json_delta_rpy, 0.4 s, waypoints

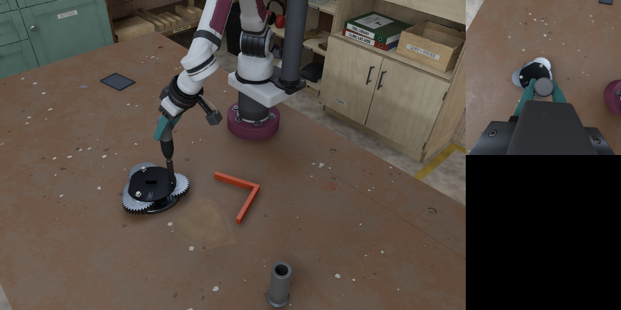R 373 81 203, 13 -48 -87, -97 -26 0, 31. Camera 737 746 758, -50 -57 -65, -75 66 0

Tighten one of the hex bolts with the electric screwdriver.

{"arm": {"position": {"x": -0.8, "y": -0.5, "z": -5.1}, "rotation": {"roll": 0.1, "pitch": -0.2, "yaw": 0.0}, "grip": 0.00}}
